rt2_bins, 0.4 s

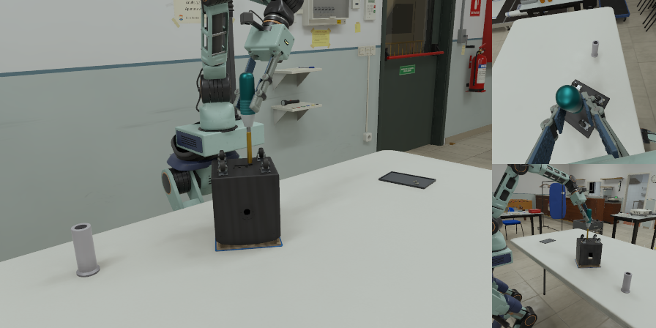R 573 -247 1083, 14 -56 -82, -97 -26 0, 35. Base. Camera 1351 -810 1216, -79 55 -28, 59 81 -5

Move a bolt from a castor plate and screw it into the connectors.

0 128 129 126 128 128 128 209 128 128 128
